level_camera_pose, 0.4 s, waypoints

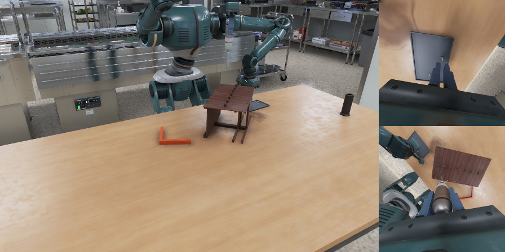R 175 205 1325, 1 100 0, 11 0 -99, 34. L 327 580 1491, 9 99 7, -47 -2 88, 9. Base. Camera 621, 0 45 89, 100 0 0
R544551581501600500511500401034 L582645623509599507453498588009 B500500500

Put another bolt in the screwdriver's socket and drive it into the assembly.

R544551581501600500511500401000 L582648623512599506452500588010
